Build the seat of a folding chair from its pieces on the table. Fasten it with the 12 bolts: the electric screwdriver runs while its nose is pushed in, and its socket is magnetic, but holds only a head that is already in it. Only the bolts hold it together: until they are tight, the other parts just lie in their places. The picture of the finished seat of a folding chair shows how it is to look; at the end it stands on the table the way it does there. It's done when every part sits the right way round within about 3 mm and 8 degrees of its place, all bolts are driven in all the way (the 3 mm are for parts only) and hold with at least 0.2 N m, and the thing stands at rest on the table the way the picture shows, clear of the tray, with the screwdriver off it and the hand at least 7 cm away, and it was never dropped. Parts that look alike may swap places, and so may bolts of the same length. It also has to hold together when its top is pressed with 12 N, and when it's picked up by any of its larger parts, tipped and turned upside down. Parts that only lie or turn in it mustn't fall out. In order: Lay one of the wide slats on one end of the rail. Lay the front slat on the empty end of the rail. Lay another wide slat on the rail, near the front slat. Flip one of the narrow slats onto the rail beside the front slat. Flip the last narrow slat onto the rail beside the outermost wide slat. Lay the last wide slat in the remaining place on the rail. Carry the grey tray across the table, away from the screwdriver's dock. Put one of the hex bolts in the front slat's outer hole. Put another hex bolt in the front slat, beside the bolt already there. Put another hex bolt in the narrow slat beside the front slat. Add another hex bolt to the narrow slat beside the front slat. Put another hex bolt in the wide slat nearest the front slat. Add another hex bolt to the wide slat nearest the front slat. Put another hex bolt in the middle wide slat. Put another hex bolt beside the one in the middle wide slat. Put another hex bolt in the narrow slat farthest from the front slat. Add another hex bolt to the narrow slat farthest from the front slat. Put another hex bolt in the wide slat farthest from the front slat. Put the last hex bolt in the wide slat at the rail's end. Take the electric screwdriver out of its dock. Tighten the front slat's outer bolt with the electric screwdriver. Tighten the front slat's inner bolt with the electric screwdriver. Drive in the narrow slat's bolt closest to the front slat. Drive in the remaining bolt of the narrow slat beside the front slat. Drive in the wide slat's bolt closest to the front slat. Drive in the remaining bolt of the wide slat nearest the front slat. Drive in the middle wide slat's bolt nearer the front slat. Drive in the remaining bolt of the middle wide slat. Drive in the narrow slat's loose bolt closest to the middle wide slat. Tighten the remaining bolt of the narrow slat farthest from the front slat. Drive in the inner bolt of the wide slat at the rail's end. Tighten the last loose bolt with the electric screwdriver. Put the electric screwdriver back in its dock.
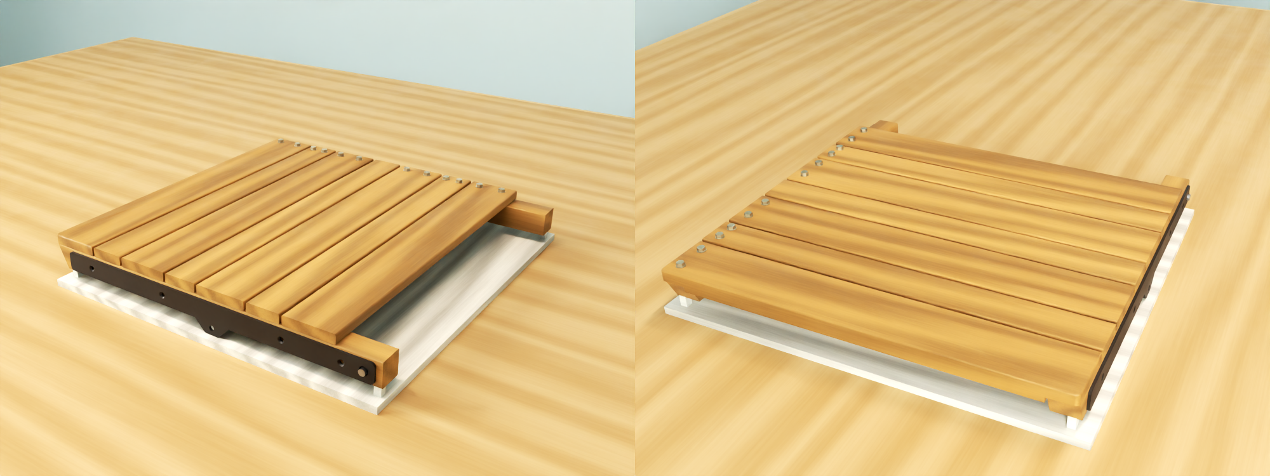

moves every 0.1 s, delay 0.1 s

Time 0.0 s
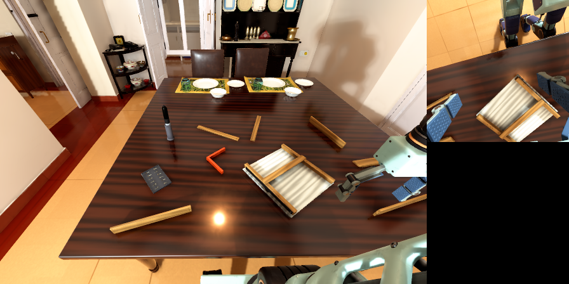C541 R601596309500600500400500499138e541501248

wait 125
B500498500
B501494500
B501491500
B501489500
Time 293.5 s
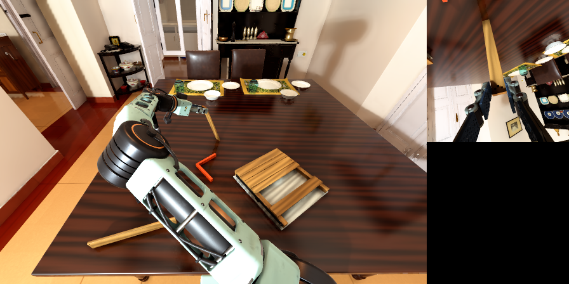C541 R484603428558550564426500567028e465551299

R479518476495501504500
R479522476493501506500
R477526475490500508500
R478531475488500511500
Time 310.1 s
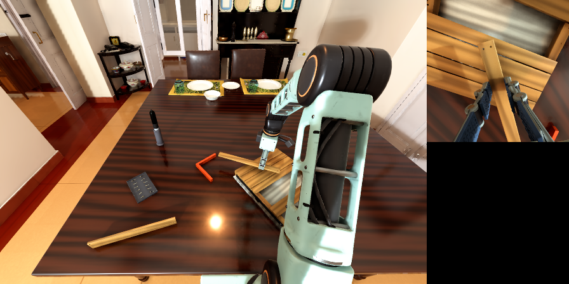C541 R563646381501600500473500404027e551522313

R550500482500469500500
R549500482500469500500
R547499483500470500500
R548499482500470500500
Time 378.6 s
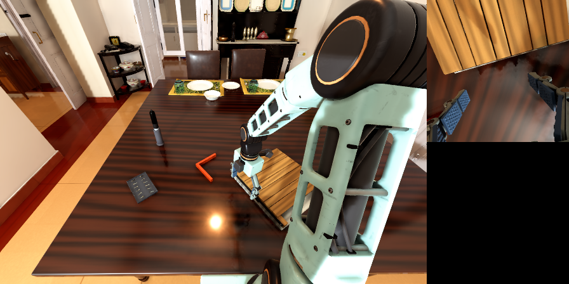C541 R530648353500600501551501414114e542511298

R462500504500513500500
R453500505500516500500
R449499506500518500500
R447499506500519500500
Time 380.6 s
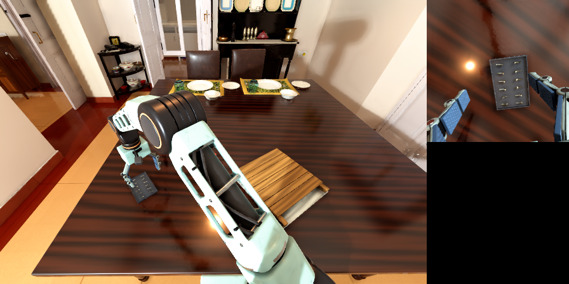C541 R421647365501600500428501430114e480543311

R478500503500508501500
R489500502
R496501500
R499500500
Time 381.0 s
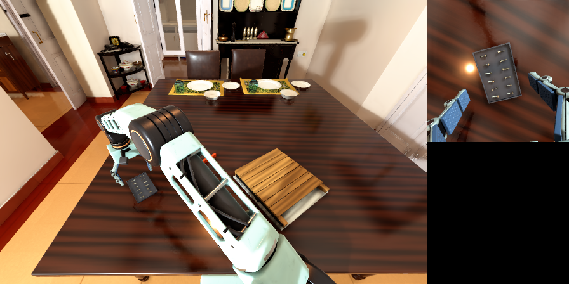C541 R415647366501600500423500436114e477548311

hold
hold
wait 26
R500500500500501500494
R500507500
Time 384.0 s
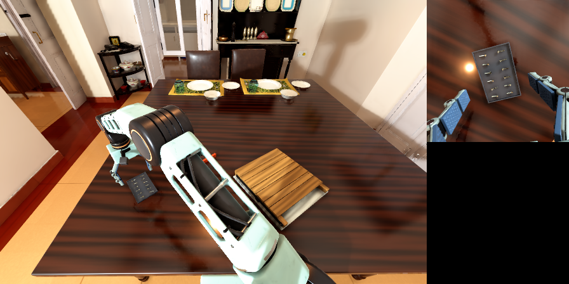C541 R414647366500600500424500436114e477547311

R500519500
R501531499
R501538499
R500535500
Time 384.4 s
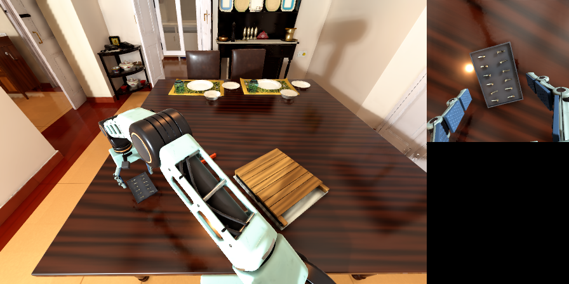C541 R415654366500600500423500436108e476550312

R500527500
R500517500
R500509500
R500505500
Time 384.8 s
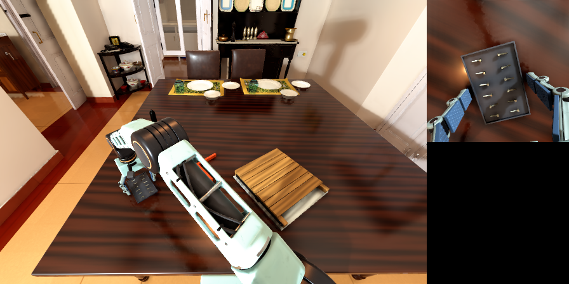C541 R415667366500600500423500436108e474557314

R499503500
R499502500
hold
R500502500
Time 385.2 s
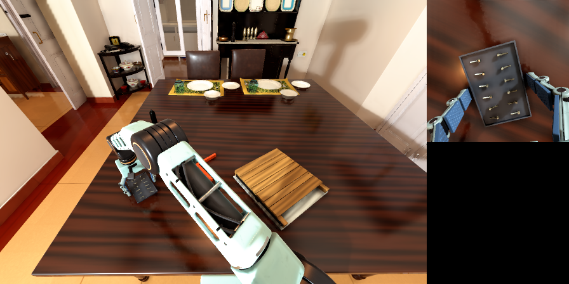C541 R414668366501600500423501436109e473557314

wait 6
R500500500
R500498500
hold
hold
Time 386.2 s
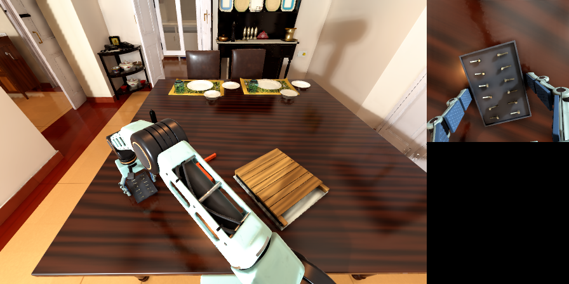C541 R415667366500600500423500436108e473557314

hold
R500500500500500500478
hold
hold
hold
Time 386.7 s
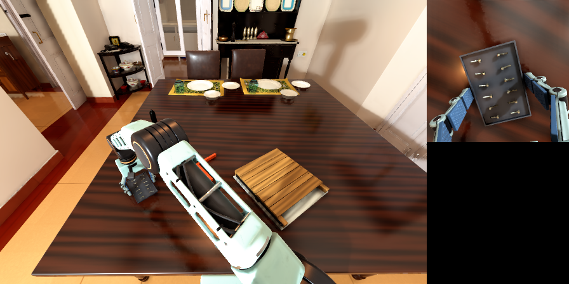C541 R415667366500600500423501436098e473556314

R500501500
hold
hold
hold
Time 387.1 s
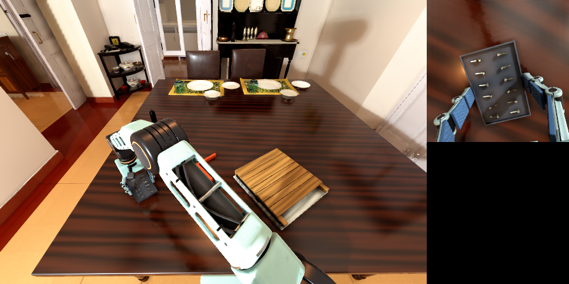C541 R415667366501600500423501436095e473556314

hold
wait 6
R500499500
R500496500
R500488500
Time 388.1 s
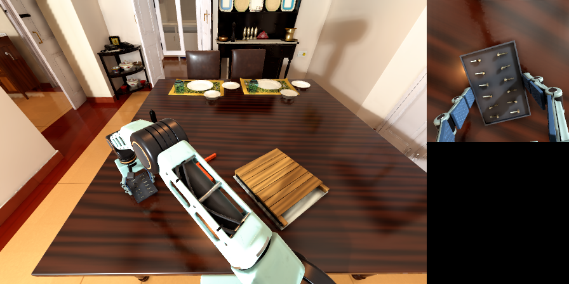C541 R415667366501600500423501436095e474556314

R500478500
R499470501
R499466501
R500471500
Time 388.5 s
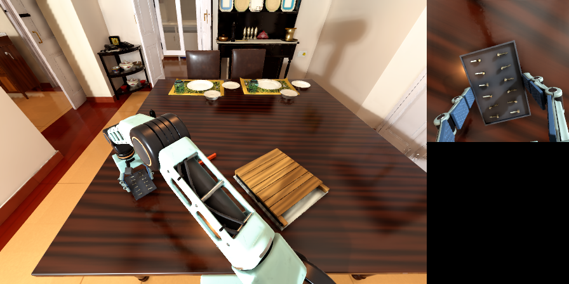C541 R415659366501600500423500436095e475553313

R500477500
R500487500
hold
hold
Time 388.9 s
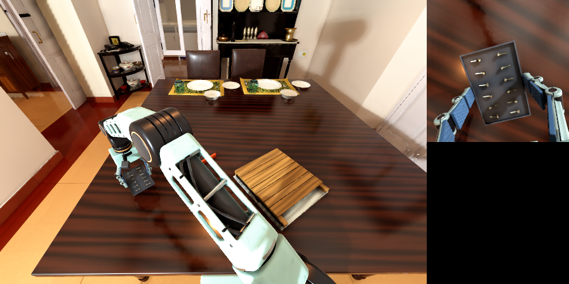C541 R415652366500600500423500436095e476549312

hold
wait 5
B500498500
B500495500
R501496499 B500492500
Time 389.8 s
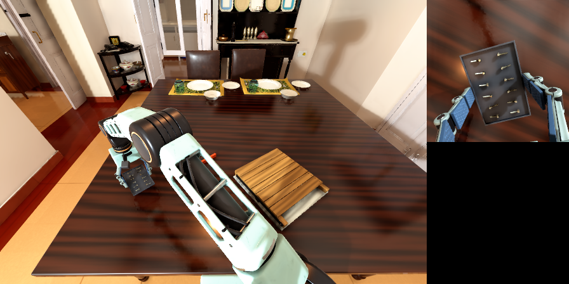C541 R415652366500600500423500436095e477549312

B500489500
B501486500
B501483500
B501480500
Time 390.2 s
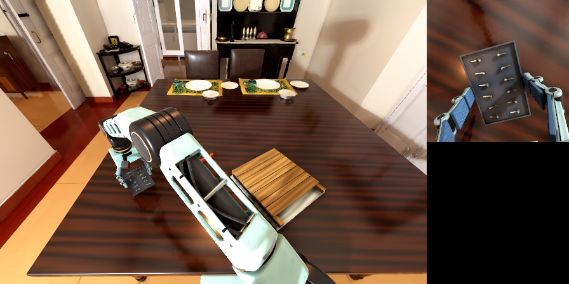C541 R415652366500600500423500436095e478549312

B500477500
B500474500
B501472500
B501470500
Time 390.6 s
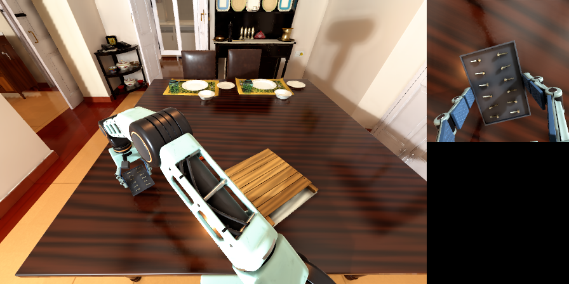C541 R415652366501600500423500436095e478549312

B501468500
B501466500
B501465500
B501463500
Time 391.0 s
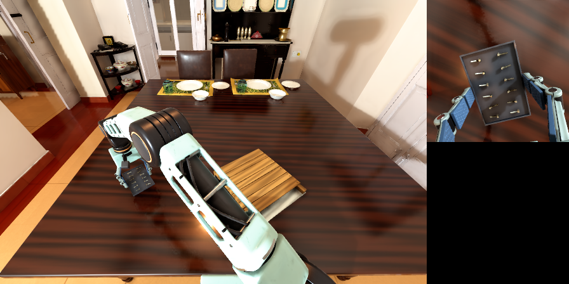C541 R415652366500600500423500436095e478549312

B501462500
B501461500
B501461500
B501461500
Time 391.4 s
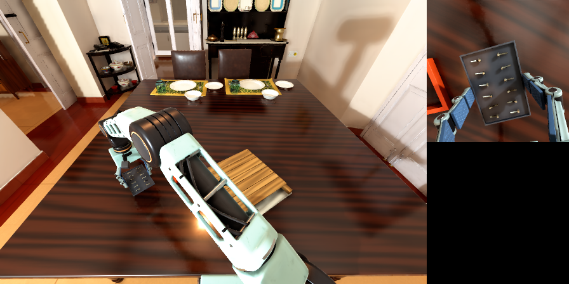C541 R415652366500600500423500436095e479549312

B501461500
B501460500
B501460500
B501462500
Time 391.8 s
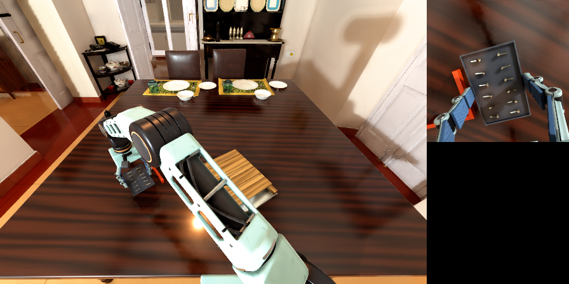C541 R415652366500600500423500436095e476549312

B501463500
B501464500
B501465500
B501467500
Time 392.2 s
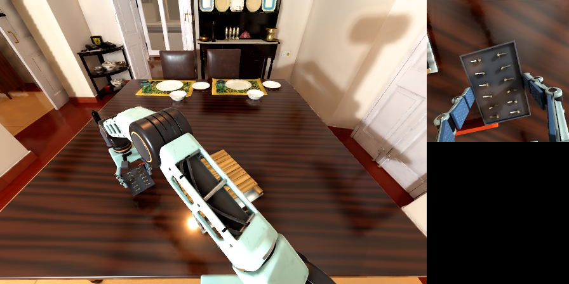C541 R415652366500600500423500436095e478549312

B501469500
B501471500
B501473500
B501475500
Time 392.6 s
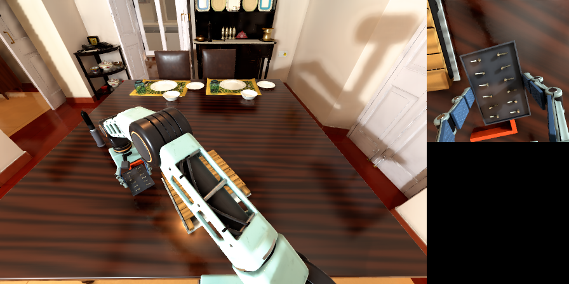C541 R415652366500600500423500436095e478549312

B500479500
B500482500
B500484500
B501487500
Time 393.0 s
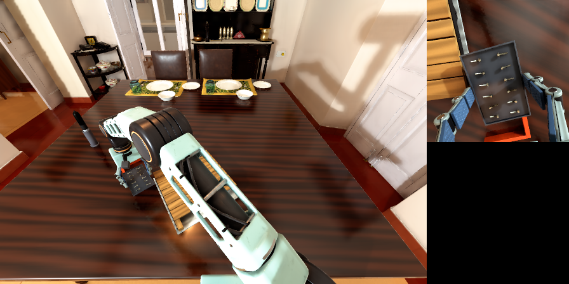C541 R415652366500600500423500436095e477549312

B501491500
B500494500
hold
hold
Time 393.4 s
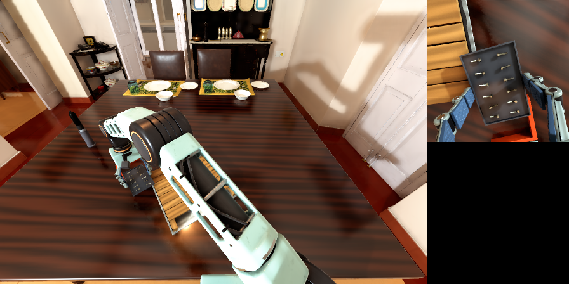C541 R415652366500600500423500436095e476549311

hold
hold
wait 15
R501497500
R502497500
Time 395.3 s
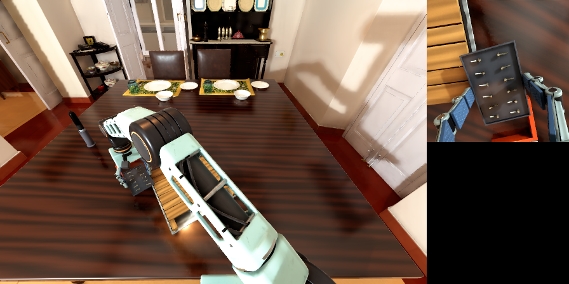C541 R415652366500600500423500436095e476549312

R505497499500501500500
R508496499500502500500
R511496499500502500500
R513496500500503500500
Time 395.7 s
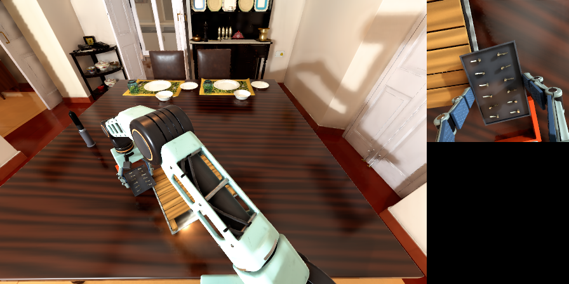C541 R418652366500600500422500438095e478546311

R517497498500504500500
R520496498500504500500
R523495498500504500500
R526496499500505500500
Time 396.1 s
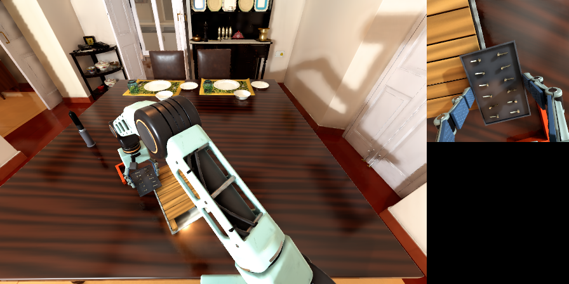C541 R425652365500600500419500442095e481542311

R529497499500506499500
R531496499500506499500
R533496498500507500500
R536497497499508500500
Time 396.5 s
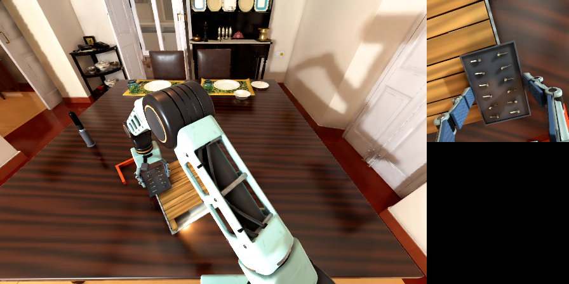C541 R439652365500600500413500451095e489533309

R538497497499508500500
R540497498500508499500
R542497498500509499500
R544497497500509500500
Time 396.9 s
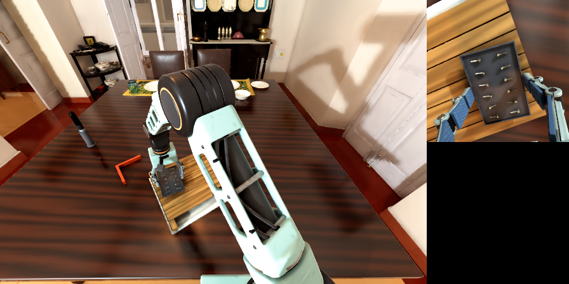C541 R456652364500600500407500462095e496527308

R546496496499509500500
R547496496499510499500
R548497497500510499500
R549497497500510500500
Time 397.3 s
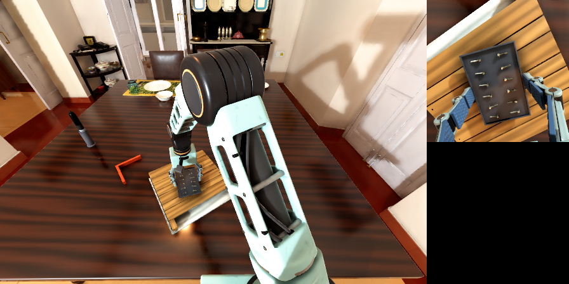C541 R477652363500600500403500476095e505521305

R549496496500511500500
R551497496500511499500
R551497496499510499500
R550498497499510500500
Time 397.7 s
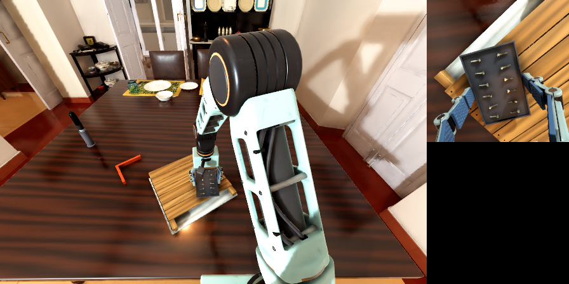C541 R498652361500600500400500492095e515516304

R551498498500511500500
R552497497500511499500
R552497496500511499500
R551497497500511499500
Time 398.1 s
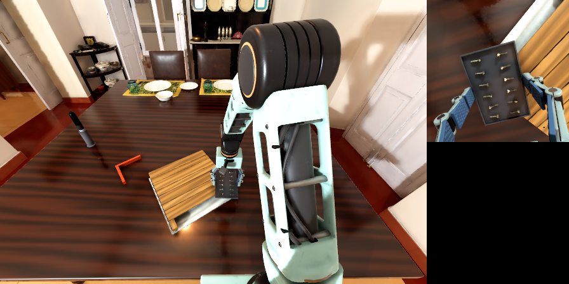C541 R518652360500600499400500506095e521515304

R550497497500511500500
R549497497500510500500
R548497496500510499500
R546497496500510499500
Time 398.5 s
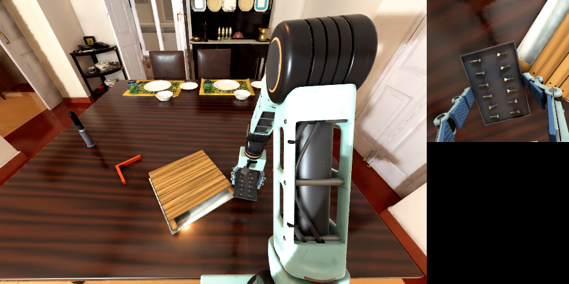C541 R542652359500600500403500524095e532514304

R544497497500509500500
R543497497500509500500
R542497497500509499500
R539496498500508499500
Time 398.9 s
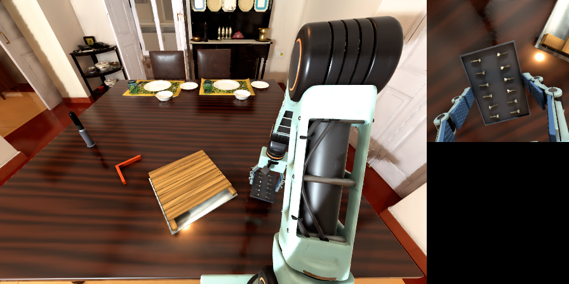C541 R558652358500600499407500536095e537514305

R537496498500507499500
R535497497501507500500
R532497497501507500500
R530497498500507499500
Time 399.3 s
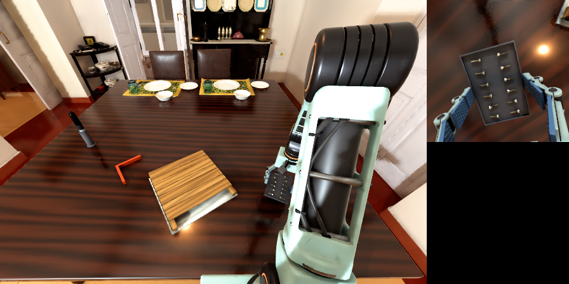C541 R574652357500600500411500546095e544516306

R526497499500506499500
R523497498500505500500
R521497498500504500500
R519497499501504499500
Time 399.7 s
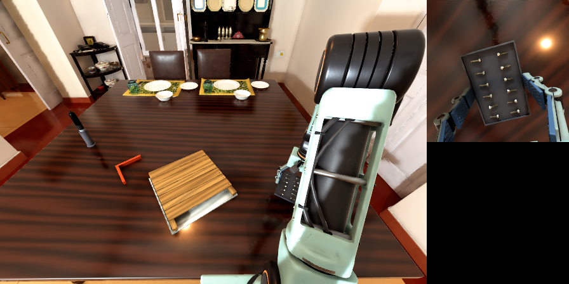C541 R587652356500600499416500554095e550518308

R515497499501503499500
R512497499500502500500
R508498499500502500500
R505501499
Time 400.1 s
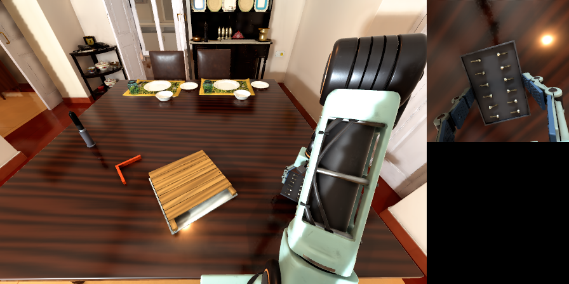C541 R592652356500600500418500557095e552519308

R503505499
R501510500
R500514501
R500517500e503511513
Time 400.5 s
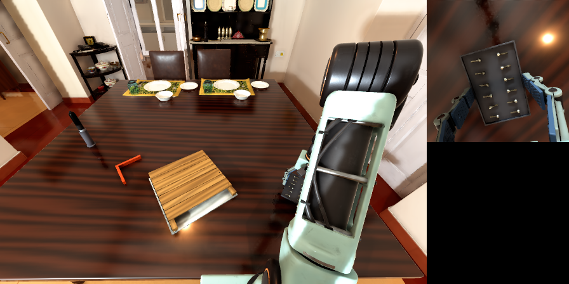C541 R593656356500600500418500557095e553521310

R500518500
R500517500
R500513500
R500509500
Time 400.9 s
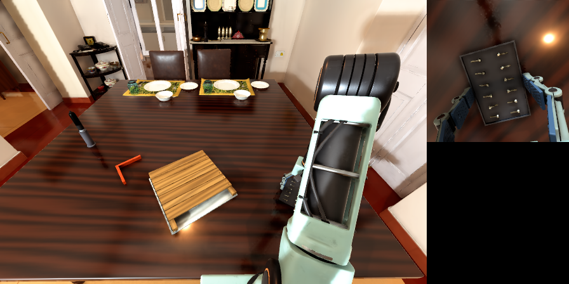C541 R593666356500600500418500557095e556526316

R499505499
hold
hold
hold
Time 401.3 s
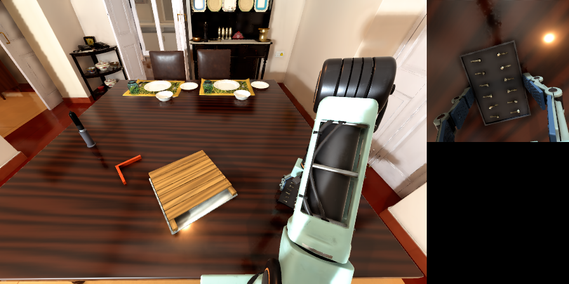C541 R593667356501600500418501557095e556527317

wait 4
R499504499500501501514
hold
hold
R501501500500500500500
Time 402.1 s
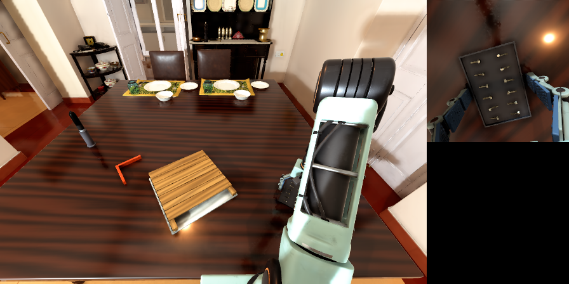C541 R593668356500600500418500558109e556527317

hold
hold
R500500500
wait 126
R500497500
R500487500
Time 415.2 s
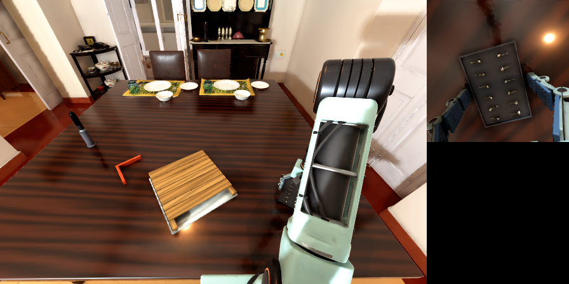C541 R593668356500600500418500558110e556527317

R500476500
R500470500500501501500
R501470500501503502460
R505479500502508505460
